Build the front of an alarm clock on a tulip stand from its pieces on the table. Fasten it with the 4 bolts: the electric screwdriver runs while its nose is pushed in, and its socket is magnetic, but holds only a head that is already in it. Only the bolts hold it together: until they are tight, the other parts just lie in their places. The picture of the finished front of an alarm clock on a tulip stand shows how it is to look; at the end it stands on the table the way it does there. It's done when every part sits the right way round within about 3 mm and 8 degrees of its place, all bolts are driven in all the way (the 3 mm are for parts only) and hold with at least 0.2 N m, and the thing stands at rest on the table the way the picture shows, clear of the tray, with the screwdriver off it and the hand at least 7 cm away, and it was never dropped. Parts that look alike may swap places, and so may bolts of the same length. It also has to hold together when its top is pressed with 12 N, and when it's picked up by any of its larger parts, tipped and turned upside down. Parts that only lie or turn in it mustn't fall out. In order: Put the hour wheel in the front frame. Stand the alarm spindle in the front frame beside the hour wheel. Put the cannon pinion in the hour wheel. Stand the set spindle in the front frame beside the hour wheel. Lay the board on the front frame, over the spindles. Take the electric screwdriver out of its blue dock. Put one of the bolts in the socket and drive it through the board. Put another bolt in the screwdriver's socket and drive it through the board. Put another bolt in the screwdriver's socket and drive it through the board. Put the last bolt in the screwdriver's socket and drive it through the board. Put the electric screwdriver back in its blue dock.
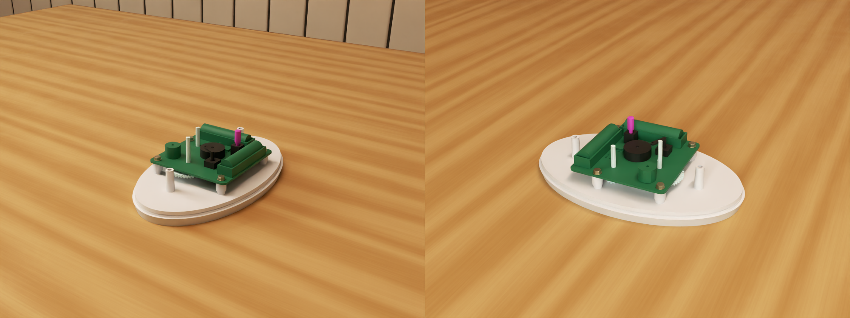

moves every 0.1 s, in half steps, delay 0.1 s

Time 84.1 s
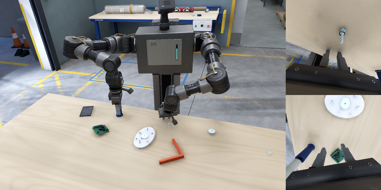C531 R456681505500600500498500400048e404587526 L525712524494585552401500488020e586626484

L511486449462510496500e483444494
L510488447458510498500
L508492447456510497500
L503498452458510498500
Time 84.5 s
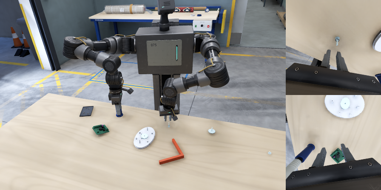C531 R456681505500600500498500400048e404588527 L527710514498596527400500494020e582616484

L502504460462510498500
L501506472472508499500
L500506482480504500500
L501506492490502499500
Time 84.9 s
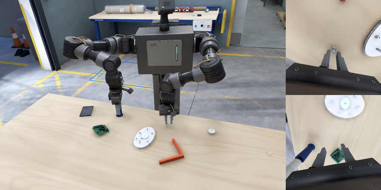C531 R456681505500600500498500400048e404587526 L527710507500600503400500500020e577613484

L502502496494502499480
hold
L500500500500500500500
hold
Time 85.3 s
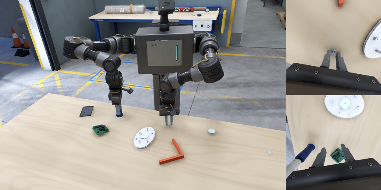C531 R456681505500600500498500400048e404588526 L527711506500600499400500501004e576613484

hold
hold
hold
hold
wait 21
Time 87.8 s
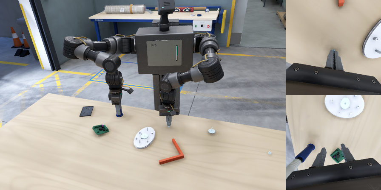C531 R456681505500600500498500400048e404588526 L527711506500600500400500501003e576613484

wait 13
L500500500
R507500491 L500490500
R514500481 L500476500
R518500478 L502466500
R518500478 L502462500
R514500483 L500464500
